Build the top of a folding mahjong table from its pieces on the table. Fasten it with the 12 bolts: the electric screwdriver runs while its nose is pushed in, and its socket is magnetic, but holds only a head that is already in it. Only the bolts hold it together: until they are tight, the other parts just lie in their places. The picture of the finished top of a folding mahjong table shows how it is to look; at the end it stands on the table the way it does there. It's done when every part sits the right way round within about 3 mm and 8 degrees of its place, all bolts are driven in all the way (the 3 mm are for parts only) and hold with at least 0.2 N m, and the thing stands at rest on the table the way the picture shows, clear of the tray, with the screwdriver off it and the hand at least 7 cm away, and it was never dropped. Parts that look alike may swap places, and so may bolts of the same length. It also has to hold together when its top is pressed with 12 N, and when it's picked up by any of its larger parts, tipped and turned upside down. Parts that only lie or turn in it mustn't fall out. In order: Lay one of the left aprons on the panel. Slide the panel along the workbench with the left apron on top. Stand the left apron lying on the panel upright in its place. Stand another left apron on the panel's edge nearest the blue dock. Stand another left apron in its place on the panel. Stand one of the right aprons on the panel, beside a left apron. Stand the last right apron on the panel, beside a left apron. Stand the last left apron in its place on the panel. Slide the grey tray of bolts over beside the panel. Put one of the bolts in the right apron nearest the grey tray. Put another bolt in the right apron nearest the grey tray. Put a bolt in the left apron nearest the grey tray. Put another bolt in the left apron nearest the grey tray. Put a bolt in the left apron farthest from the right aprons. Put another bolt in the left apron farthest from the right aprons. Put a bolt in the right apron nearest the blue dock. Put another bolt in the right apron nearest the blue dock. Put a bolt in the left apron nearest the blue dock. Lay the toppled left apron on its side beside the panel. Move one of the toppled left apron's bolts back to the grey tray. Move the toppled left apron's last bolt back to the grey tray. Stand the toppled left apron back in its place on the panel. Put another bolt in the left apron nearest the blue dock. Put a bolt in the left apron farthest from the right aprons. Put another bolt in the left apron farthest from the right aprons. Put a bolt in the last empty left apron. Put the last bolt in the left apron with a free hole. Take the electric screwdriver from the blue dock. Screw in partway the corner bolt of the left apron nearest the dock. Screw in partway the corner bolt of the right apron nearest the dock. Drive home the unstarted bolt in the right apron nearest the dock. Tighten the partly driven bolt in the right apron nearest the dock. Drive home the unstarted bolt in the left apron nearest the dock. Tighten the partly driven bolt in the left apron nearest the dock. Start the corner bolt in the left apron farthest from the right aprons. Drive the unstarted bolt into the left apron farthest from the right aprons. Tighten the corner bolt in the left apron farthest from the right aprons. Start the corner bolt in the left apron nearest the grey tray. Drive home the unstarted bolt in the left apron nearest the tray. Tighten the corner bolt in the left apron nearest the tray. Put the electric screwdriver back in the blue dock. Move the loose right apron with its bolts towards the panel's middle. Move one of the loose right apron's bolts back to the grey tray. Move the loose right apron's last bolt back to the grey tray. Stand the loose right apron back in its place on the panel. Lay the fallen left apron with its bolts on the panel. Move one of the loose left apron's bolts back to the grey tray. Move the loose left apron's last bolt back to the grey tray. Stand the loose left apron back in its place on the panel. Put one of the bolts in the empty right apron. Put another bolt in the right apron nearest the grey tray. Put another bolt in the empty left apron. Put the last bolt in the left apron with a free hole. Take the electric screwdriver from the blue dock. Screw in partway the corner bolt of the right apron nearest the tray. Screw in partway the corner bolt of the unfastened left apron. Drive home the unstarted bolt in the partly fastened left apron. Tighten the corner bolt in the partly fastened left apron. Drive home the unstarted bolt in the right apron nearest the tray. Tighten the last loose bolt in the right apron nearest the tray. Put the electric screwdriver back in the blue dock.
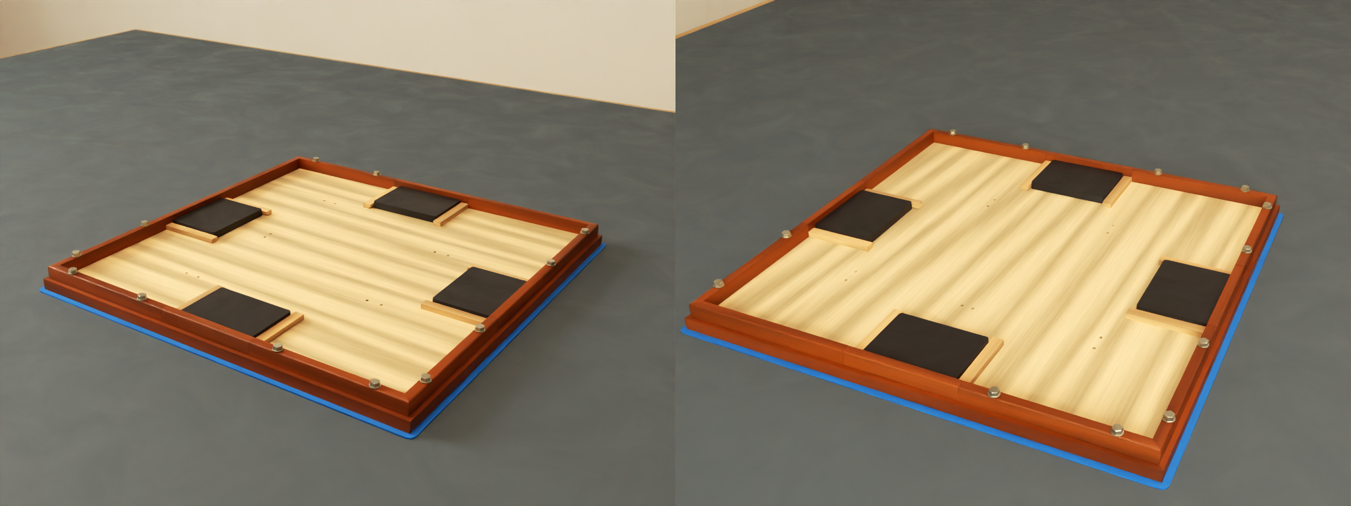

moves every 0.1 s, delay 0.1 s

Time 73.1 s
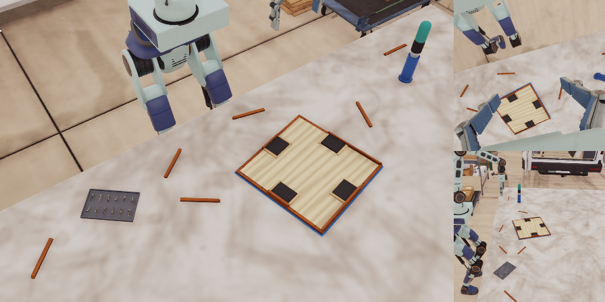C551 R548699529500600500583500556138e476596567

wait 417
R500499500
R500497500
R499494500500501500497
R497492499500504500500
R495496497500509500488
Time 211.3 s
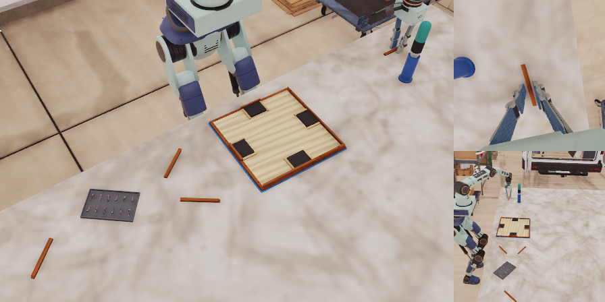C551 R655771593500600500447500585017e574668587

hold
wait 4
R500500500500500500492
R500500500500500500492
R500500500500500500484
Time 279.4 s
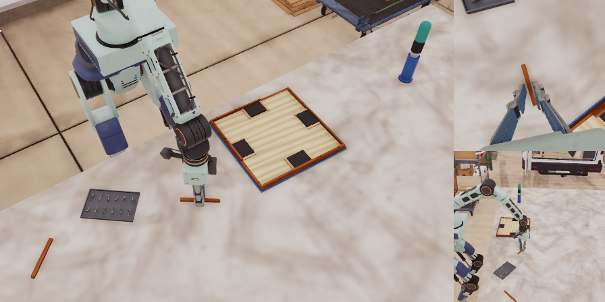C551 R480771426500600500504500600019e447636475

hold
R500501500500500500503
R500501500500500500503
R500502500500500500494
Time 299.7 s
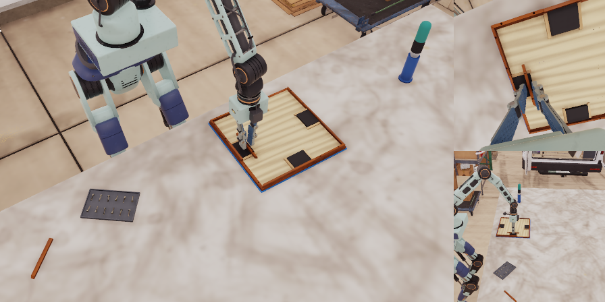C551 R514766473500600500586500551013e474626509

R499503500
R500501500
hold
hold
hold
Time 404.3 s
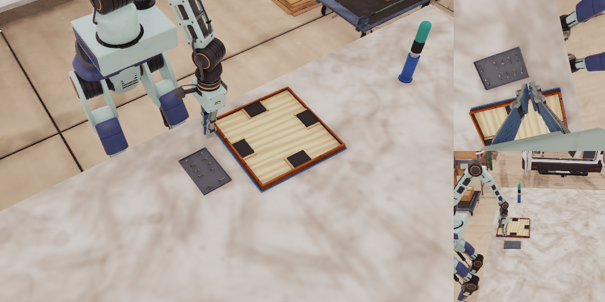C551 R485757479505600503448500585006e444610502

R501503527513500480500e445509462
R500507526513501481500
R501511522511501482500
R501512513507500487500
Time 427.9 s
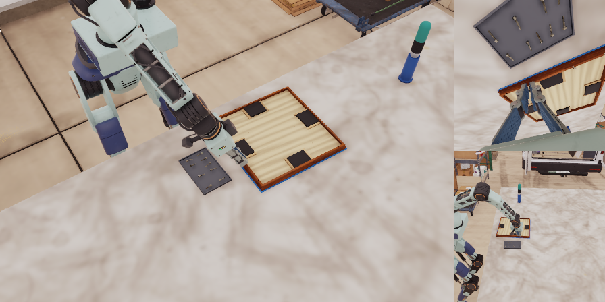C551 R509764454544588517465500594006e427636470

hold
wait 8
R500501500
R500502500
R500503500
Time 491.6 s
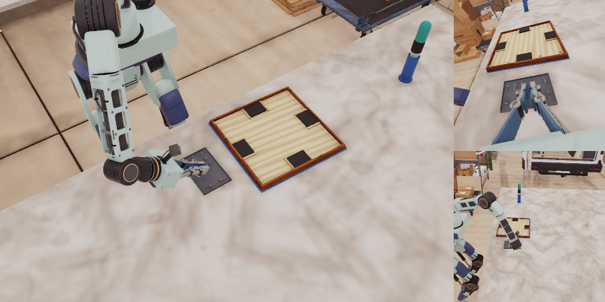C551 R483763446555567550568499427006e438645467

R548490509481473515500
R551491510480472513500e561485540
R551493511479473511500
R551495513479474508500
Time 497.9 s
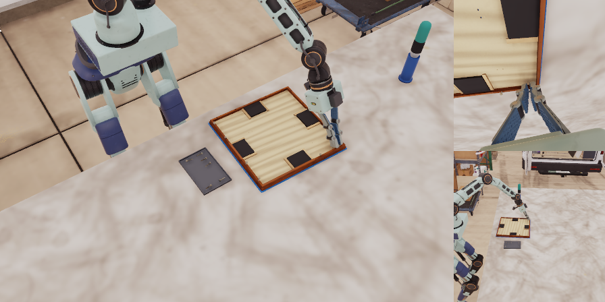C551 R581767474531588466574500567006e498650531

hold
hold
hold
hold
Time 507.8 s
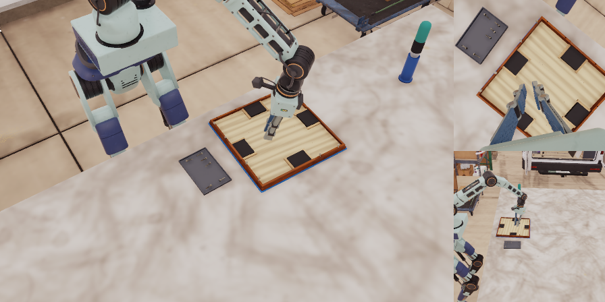C551 R527757475475597506502494600018e480639501

R446505485497471526500
R449506484495470526500
R450508481492471526500
R455510479490472523503
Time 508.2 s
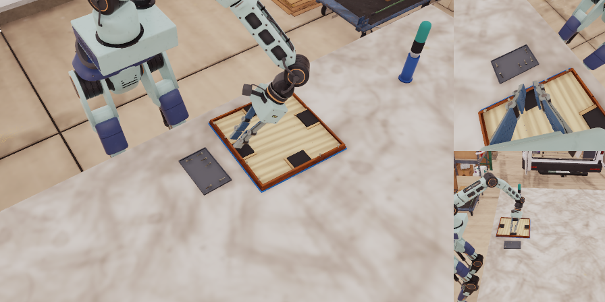C551 R502760468440578481458490590021e487644507

R464513481491476519500
R473515485492482514500
R484514491495489508500
R494510497497495503500
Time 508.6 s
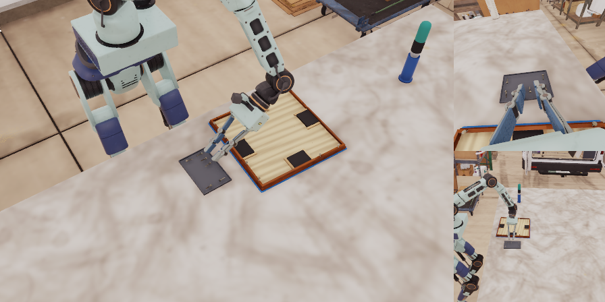C551 R488765460434560455437487576024e492649513

R498506499499498501500
hold
hold
hold
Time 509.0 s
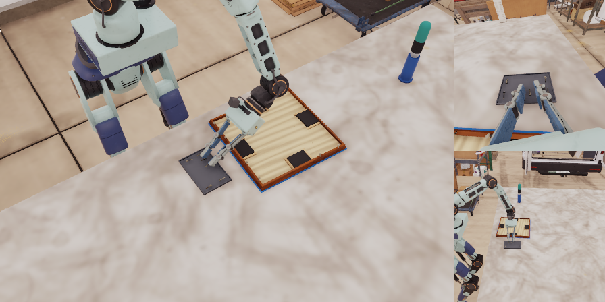C551 R487767459434557451433487574024e494651514

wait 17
R500501500499501499493
R500503501496502497500
R501505501494503495489
R501506501494504495500
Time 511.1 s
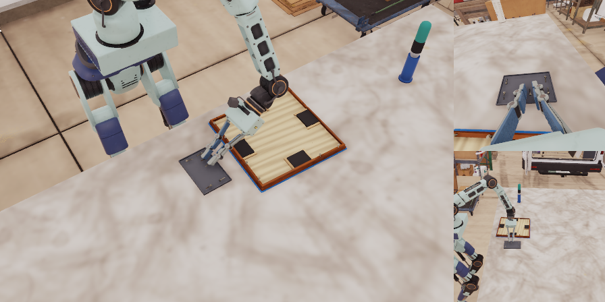C551 R487768460435557450435492575014e494652516

R500506500495503496500
R500505500
R501503500
hold
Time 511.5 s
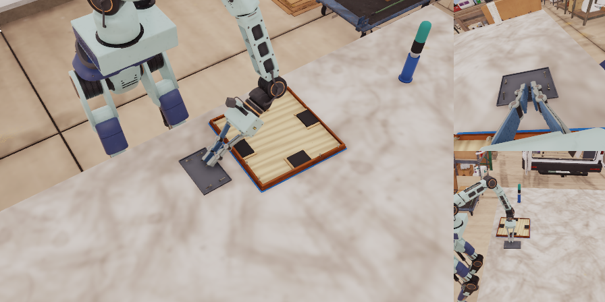C551 R487770460436557449437499578011e495653516

R500501500
hold
hold
R500501500500500500495
R500501500500500500495
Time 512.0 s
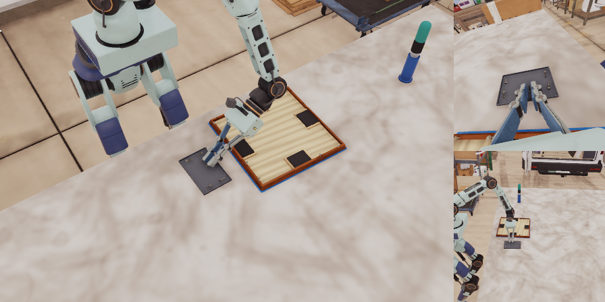C551 R487771460436557449437499578011e495653516

R500501500500500500491
hold
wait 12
R500499500
R500497501
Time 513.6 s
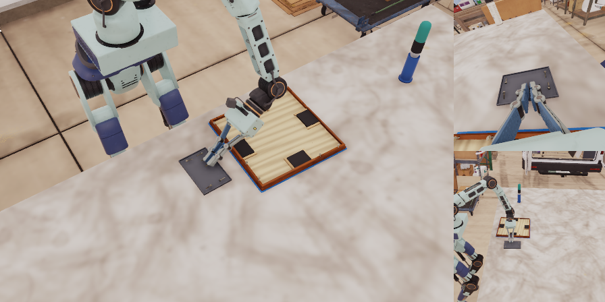C551 R487771460436557448437500578006e495654517

R500492501501501499500
R501487502501502499500
R505484509503506496500
R510483517506511492500
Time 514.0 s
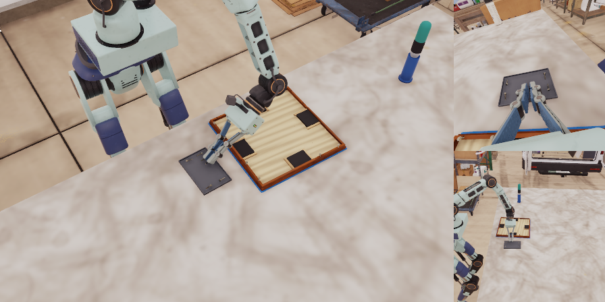C551 R487767461436559451439499579006e493648516

R515483526508518487500
R519486535509524483500
R522489540509527480500
R524491541507529477500
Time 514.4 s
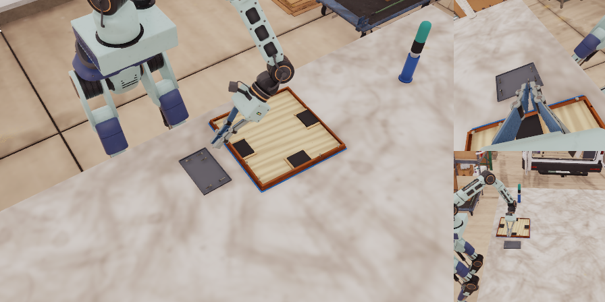C551 R494760474440576476463500593006e484636511

R524493540505529476500
R524495541503528476500
R524496541500528476500
R524496540498529476500
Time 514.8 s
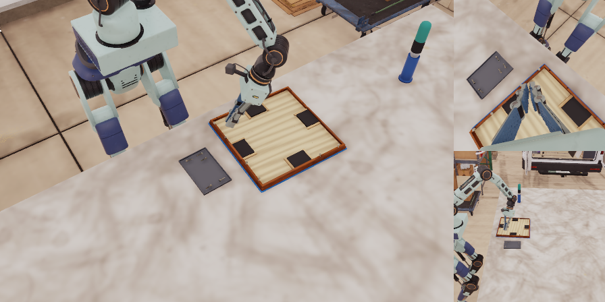C551 R505757491466594501504501600006e473623512

R525497540495529476500
R524498540493528477500
R522498537491526480500
R520498532490523483500
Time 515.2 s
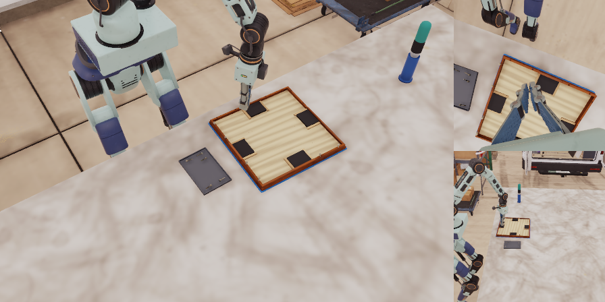C551 R514756506497600500541501591006e468614521

R518500528490520486500e504494552
R515502524491518488500
R513502521491516490500e509506561
R513502520491515492500
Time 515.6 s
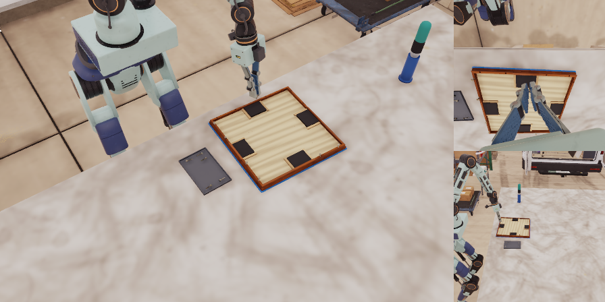C551 R522757519518597482569500572006e470612549

R512506519490515493500
R513509520489515492500
R511511517490512493500
R507513510494507496500
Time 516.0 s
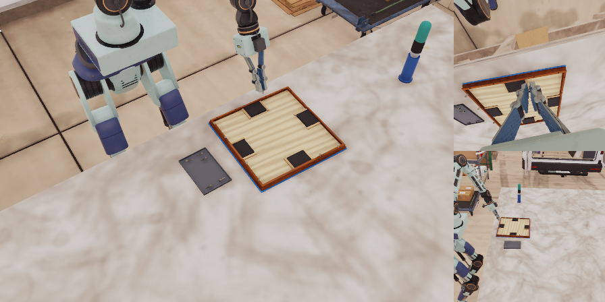C551 R527759528523591464583500555006e472623580

R503513503
R501510501
R500505501500500500500
hold
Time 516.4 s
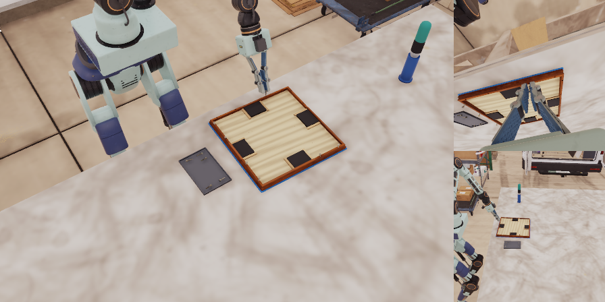C551 R529764529523589460586501552006e473627584

hold
hold
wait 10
R500501501
R499502501
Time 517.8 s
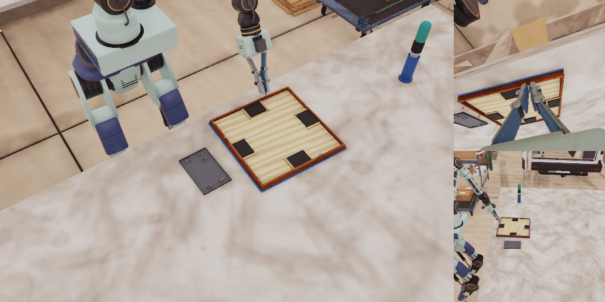C551 R529764530523589460586501552006e474628585

hold
R500501500
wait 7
R500501500
R500502500
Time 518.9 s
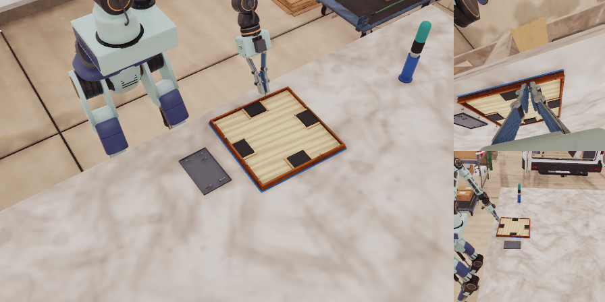C551 R529765530523589460586501552006e474628585

hold
R499501500
R499502500
R500502500
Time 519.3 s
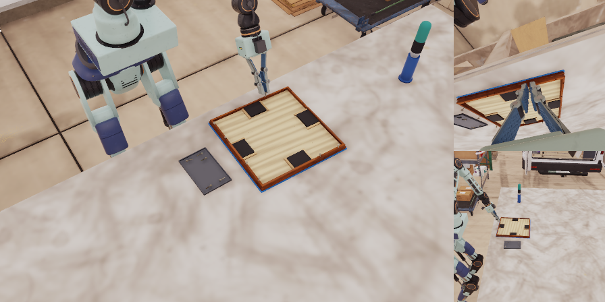C551 R529765530523589460586501552006e474628585

R500502500
R500503500
R500504500
R501504500
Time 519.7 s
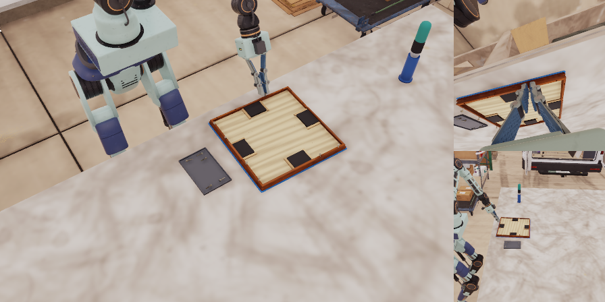C551 R528766530523589460586501552006e475629586

hold
hold
hold
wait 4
R500500500500500500514
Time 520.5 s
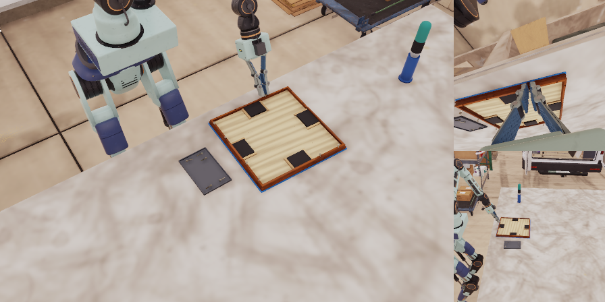C551 R529767530523589460586501552006e475630586

R500500500500500500504
hold
hold
hold
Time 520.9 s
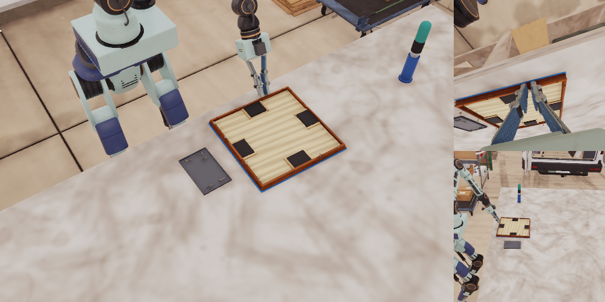C551 R529767530523589460586501552010e475630586

hold
hold
hold
hold
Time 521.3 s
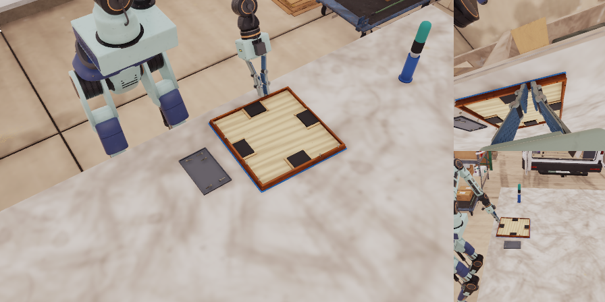C551 R529767530523589460586501552010e475630586

hold
hold
hold
hold
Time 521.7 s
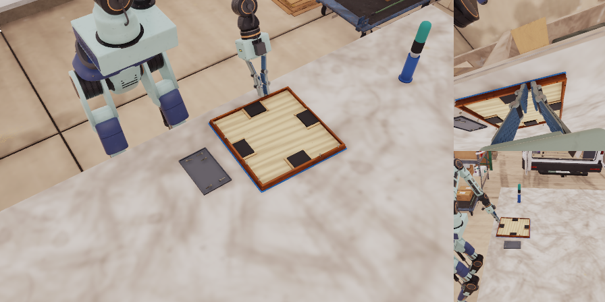C551 R529767530523589460586501552010e475630586

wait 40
R500499500
R500497500
R499493499
R496488497501498501500
R491484494504495502504
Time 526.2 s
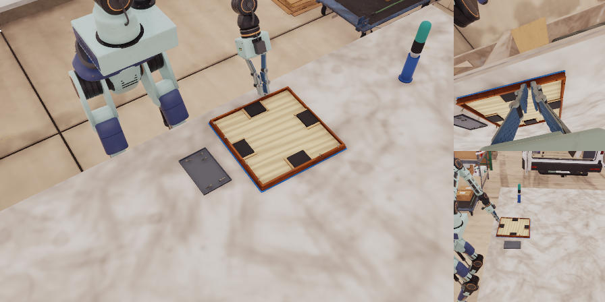C551 R528764529523589461585501553010e474627584

R484486488507491505500
R479490483510487507500
R478493481511486508500
R480495482510486509500e490480424
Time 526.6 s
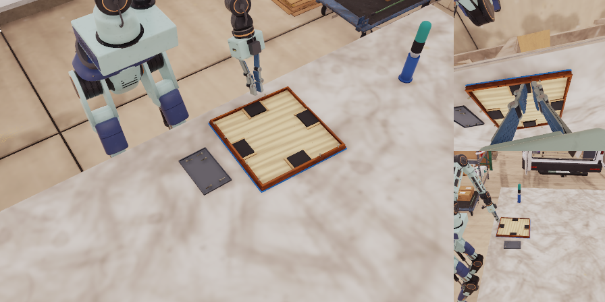C551 R520760523521595476575500566014e471614558

R481497483509486510500
R481498483509487510500e487493438
R478498479510485511504e486498442
R473498473512480515500e488504442
